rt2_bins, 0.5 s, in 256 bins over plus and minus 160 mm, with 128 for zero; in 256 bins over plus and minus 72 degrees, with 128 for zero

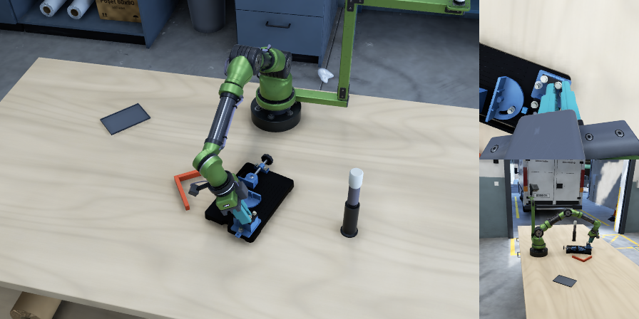R 524 30 88, -8 37 -93, 97 23 0, 11. Camera 1487 334 1287, -68 -22 -70, -26 97 -5

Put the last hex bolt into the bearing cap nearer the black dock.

0 128 128 124 128 128 128 255
